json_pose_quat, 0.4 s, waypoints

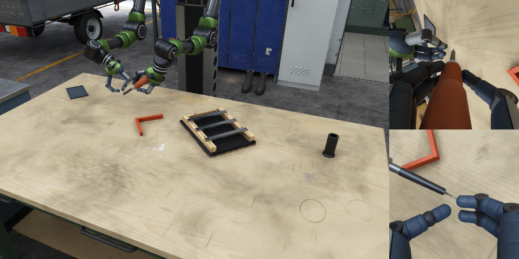R 607 -104 105, 27 40 -88, 53 -82 -21, 7, tips 0 -13 130, 12 12 131, -12 12 131. L 623 10 162, -1 -82 -57, 28 54 -79, 19, tips 0 16 144, 12 -21 146, -12 -18 146. Base. Camera 1759 776 764, -78 -33 -53, -39 92 0
{"right": {"position": [0.607, -0.104, 0.105], "rotation": [0.163, -0.936, -0.249, -0.188], "gripper": 0.007, "thumb": [0.000, -0.013, 0.130], "index": [0.012, 0.012, 0.131], "middle": [-0.012, 0.012, 0.131]}, "left": {"position": [0.623, 0.010, 0.162], "rotation": [0.060, 0.130, 0.877, -0.459], "gripper": 0.019, "thumb": [0.000, 0.016, 0.144], "index": [0.012, -0.021, 0.146], "middle": [-0.012, -0.018, 0.146]}, "base": [0.000, 0.000, 0.000]}

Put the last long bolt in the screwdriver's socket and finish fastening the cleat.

{"right": {"position": [0.600, -0.113, 0.125], "rotation": [0.162, -0.937, -0.247, -0.186]}, "left": {"rotation": [0.059, 0.132, 0.877, -0.459], "gripper": 0.005, "thumb": [0.000, -0.004, 0.135], "index": [0.012, -0.003, 0.139], "middle": [-0.012, -0.003, 0.140]}}
